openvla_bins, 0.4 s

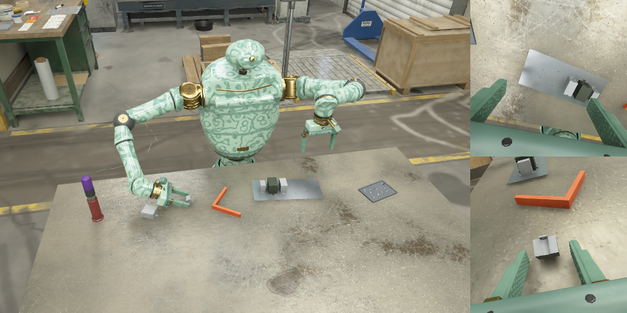R -213 187 1548, 89 30 35, 11 59 -80, 55. L 326 -36 1419, -1 80 59, -98 12 -17, 110. Base. Camera 1090, 1 -80 -59

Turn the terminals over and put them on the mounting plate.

130 128 129 128 128 128 128 128 128 128 128 128 128 255 128 128 128
